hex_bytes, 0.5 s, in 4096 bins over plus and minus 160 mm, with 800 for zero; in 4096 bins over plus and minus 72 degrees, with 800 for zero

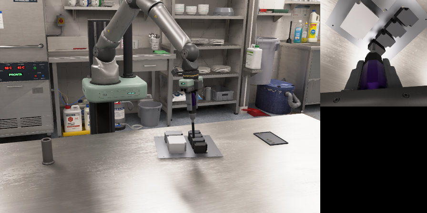R 141 392 1311, 9 99 -7, 63 0 77, 31. Base. Camera 595, 0 29 96, 100 -2 0

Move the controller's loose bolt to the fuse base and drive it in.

7F77F49F6800800800CFE800800800
